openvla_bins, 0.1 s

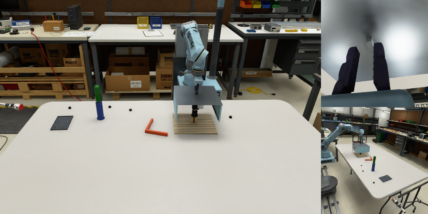R 201 -101 1379, -1 87 49, 2 -49 87, 23. Base. Camera 811, 1 -87 -49

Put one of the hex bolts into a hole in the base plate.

116 126 128 128 140 137 105 128 128 128
